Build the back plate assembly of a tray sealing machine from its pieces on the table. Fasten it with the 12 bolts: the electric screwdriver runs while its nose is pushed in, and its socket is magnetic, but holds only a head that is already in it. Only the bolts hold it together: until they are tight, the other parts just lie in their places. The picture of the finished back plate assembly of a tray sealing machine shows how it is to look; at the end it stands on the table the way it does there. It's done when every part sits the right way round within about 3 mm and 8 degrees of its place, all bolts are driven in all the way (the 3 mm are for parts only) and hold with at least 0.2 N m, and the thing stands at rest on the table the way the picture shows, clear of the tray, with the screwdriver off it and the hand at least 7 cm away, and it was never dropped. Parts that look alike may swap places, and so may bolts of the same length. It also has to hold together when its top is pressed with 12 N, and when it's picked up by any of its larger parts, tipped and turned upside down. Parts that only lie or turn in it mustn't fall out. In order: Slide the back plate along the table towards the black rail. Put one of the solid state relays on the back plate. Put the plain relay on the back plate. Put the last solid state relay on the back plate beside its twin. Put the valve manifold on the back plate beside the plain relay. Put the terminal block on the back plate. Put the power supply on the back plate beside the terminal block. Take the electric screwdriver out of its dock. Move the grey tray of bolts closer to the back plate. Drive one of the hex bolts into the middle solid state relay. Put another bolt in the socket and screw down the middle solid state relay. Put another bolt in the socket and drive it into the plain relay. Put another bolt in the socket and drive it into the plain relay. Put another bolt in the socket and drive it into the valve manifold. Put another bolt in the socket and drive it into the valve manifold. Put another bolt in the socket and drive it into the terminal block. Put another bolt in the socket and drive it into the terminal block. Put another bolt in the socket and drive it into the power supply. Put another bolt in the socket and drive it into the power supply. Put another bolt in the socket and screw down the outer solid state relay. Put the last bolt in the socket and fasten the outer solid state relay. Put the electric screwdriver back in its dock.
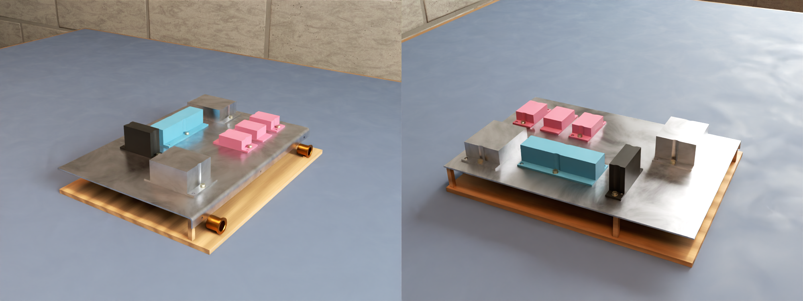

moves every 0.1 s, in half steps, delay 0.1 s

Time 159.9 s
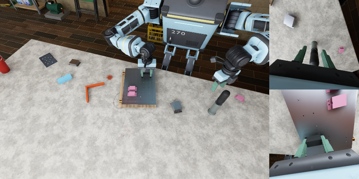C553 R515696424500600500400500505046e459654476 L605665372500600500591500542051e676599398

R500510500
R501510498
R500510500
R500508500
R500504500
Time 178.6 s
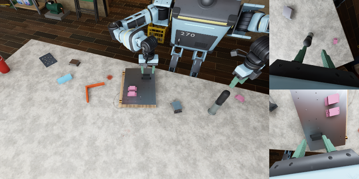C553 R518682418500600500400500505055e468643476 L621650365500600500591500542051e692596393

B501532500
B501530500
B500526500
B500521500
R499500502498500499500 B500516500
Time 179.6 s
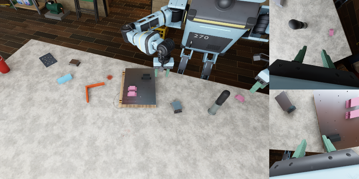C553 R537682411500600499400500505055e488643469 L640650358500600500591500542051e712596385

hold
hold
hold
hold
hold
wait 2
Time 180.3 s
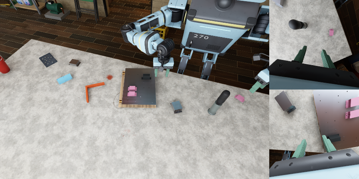C553 R537682410500600499400500505055e488643469 L640650358500600500591500542051e712596385

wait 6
L501504502500504500511
L507514506500510500500
L511528513500518500500
L517544521500530500500
L525558529500542500500
L531568537500550500500
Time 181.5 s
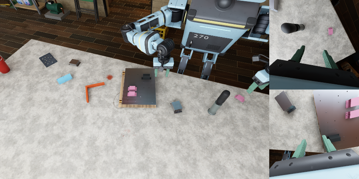C553 R537682410500600499400500505055e488643469 L642656360500600500596500528062e715599385

L535572540500554500500
L535576540500556500500e539534510
L533578538500558500500
L535578538500556500500
L539580539502556501500
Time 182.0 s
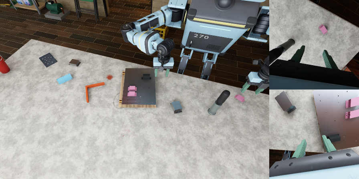C553 R537682410500600499400500505055e488642469 L651676371500600499597500476062e726609387

L537580539500556500500
L535578538500552500500e527532513
Re501502498 L531568533500546500500
L524554525500538500500e518522511
L518536519500526500500
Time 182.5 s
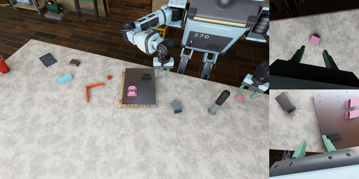C553 R537682410500600499400500505055e488642469 L661698381500600500573500432062e734620391

L510516509500514500500
L507510506500506500500
hold
hold
hold
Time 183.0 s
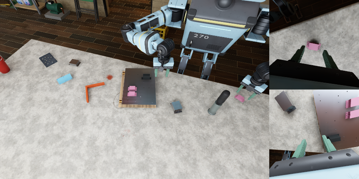C553 R537682410500600499400500505055e488642469 L664703384500600499564500423062e736622393

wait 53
L500500500500500500494
L498504499
L498508499
L500514500501498498500
L499520502
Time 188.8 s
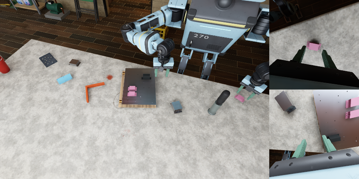C553 R537682410500600499400500505055e488642469 L664704384500600500564500423056e736622392

L498524501
L499524502500498500500
L499520502
L499516502
L500512500e502514501
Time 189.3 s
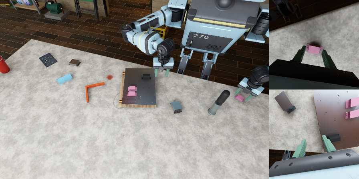C553 R537682410500600499400500505055e488642469 L663710384500600500565500424056e734625391

L502508501
L502504501
hold
hold
L500500500502500501460
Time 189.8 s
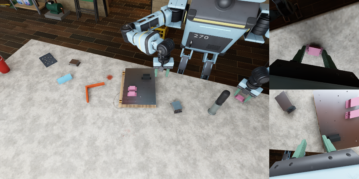C553 R537682410500600499400500505055e488643469 L664712385500600500565500424056e734627391

L500500500502500501460
L500500500500500500460
L500500500500500500463
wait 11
L500498500
L500494500
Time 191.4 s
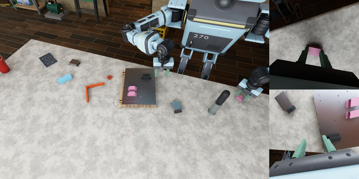C553 R537682410500600499400500505055e488643469 L664712385500600501565500424037e734627391

L500484500
L498472499
L498460499
L500448500
L499442502
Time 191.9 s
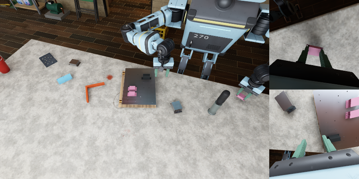C553 R537682410500600499400500505055e488643469 L663706385500600500565500424037e736625392

L499446502
L500456500
L501468498
L498482499
hold
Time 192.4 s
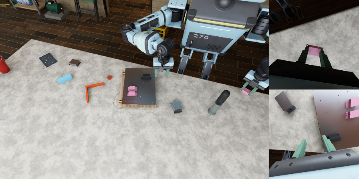C553 R537682410500600499400500505055e488643469 L663693385500600500565500424037e738621395

L500498500
hold
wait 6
B500499500
B500497500
B500495500
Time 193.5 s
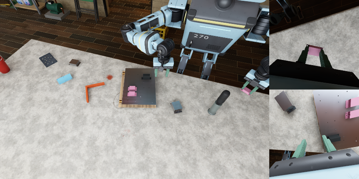C553 R537682411500600499400500505055e488643469 L663692385500600501565500424037e738621395

B500492500
B500489500
B500487500
B500485500
B500483500
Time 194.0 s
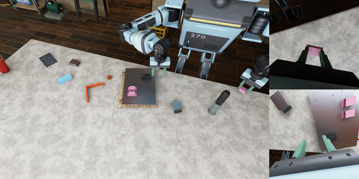C553 R532682412500600499400500505055e484643470 L658692387500600501565500424037e734621396

B500481500
B500478500
B500476500
B500475500
B500473500
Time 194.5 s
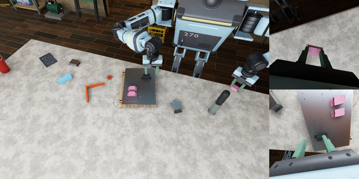C553 R521682417500600499400500505055e473643474 L647692391500600501565500424037e723621400

B500471500
B500469500
B500468500
B500466500
B500465500
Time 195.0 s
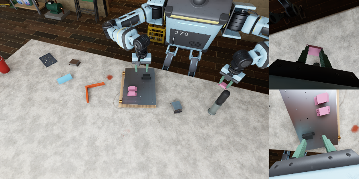C553 R505682422500600499400500505055e458643480 L631692397500600501565500424037e708621406

B500464500
B500463500
B500463500
B500462500
B500461500
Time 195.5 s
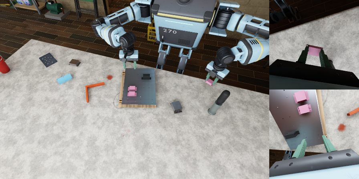C553 R486682430500600499400500505055e439643487 L612692404500600501565500424037e689621413

B500461500
B500460500
B500460500
B500461500
B500461500
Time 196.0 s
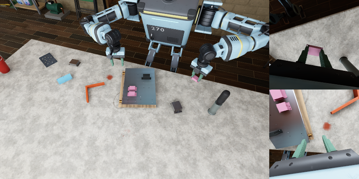C553 R465682437500600499400500505055e419643495 L591692411500600501565500424037e668621421

B500461500
B500462500
B500463500
B500463500
B500464501
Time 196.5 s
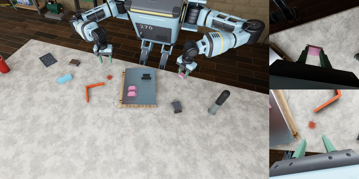C553 R445682445500600499400500505055e399643502 L572692419500600501565500424037e648621428

B500465501
B500467500
B500468499
B501470500
B501471500
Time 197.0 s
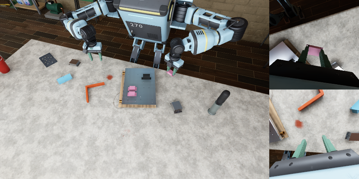C553 R428682451500600499400500505055e381643509 L554692425500600501565500424037e631621435

B500473500
B499475500
B500477500
B500479500
B500481500
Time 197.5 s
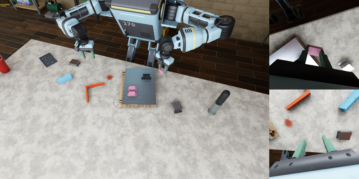C553 R415682456500600499400500505055e367643514 L541692430500600500565500424037e617621440

B500483500
B500485500
B500487500
B500490500
B500493500
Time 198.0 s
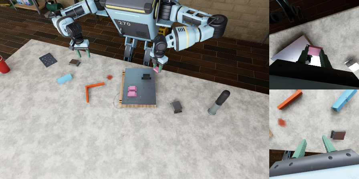C553 R407682459500600499400500505055e359643517 L533692433500600501565500424037e609621443

B500495500
hold
hold
hold
hold
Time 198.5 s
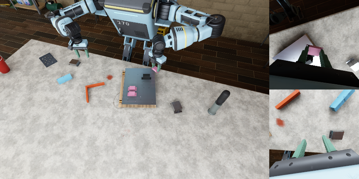C553 R405682459500600499400500505055e357643518 L532692434500600501565500424037e606621444

hold
hold
hold
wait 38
R503496495497498495500 L492496498501502504500
R509490490495494488500 L482490497502504509500
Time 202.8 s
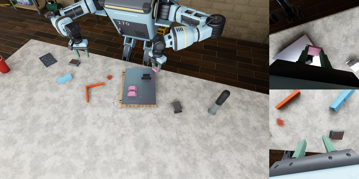C553 R405682459500600499400500505055e357643518 L532692434500600501565500424037e606621444

R519484482491486479500 L469480498505506514500
R529476475487482472500 L455472496505508520500
R537470470483478464500 L444466493507512527500
R540466465480474458500 L436462491508514531500
R543462464477472455500 L432460490508514533500
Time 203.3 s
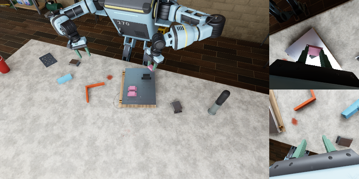C553 R412677454523597491403522490055e356644520 L522686433485599505558513420037e605620443

R545460464474474456500 L430458490508514533500
R545460464472476457500 L430458490508514533500e483494487
R545460464468478458500 L432458490506512533500
R542458466466480458500 L434458491505512535500
R540456465466482458500 L434458493505512535500
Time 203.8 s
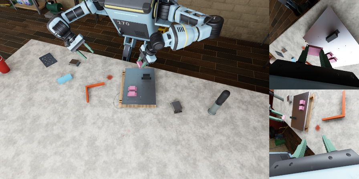C553 R424666444563575479425551458055e357650521 L503674430457589516540534415037e601619440

R541456463465484460500 L434456491503512534500
R540456465463484461500e522542487 L434454491503512536500
R538456465461488461500 L434456491503510536500
R536456464459490460500 L434456491501508535500
R536456466459492460500 L437454489501508535500
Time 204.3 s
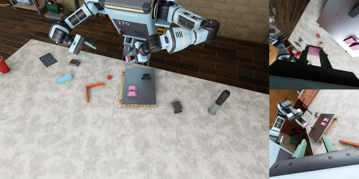C553 R435653434589537471455555430055e363662518 L484662427433570525516547413037e595623435

R534454466459496460500 L439454490501508535500
R534454466460498463500 L439456490499508535500e469522484
R533456469462500463500 L438458492499506535500
R532460473467502468500 L441468497501506529500
R533468478475502477500e549534470 L443480504501504521500
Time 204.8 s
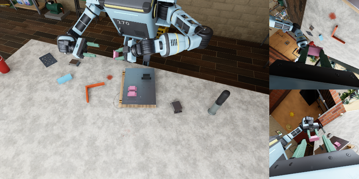C553 R444641425595491470475536410055e379678510 L467649425416545531493548413037e587629430

R534474480485500486500 L446490508498502514500
R537482485492500492500 L449504511e460504485
R536486489 L457510513499500502500
R529492491 L465514514
R520496495 L477512510
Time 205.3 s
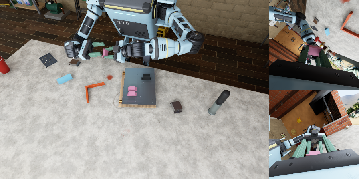C553 R454634420593475472479526406055e389682503 L453648427412535533486547413037e576633426

R515498498 L486506507
R507498498 L493502504
hold
R500500500
hold
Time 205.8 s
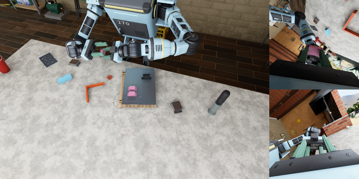C553 R457633419593475472479526406055e390682502 L449650429412535533486547413037e573633425

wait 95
R498500501 L502500499
R491502504 L509498496
R480506507 L520494493
R466510512501500502500 L532490488
R457512515506500508500 L542490482503498497500
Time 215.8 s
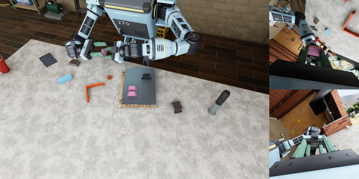C553 R455634420593475472478526406055e389682503 L451649428412535533486547413037e575633426

R450514516512500516500e446474525 L546496473507496487500
R448518517521500524500 L547510465511492476500
R450520518529500532500 L542530457516484465500e514456504
R454520517535500540500 L538546450520478456500
R456522517538502545500 L535556447522474448500
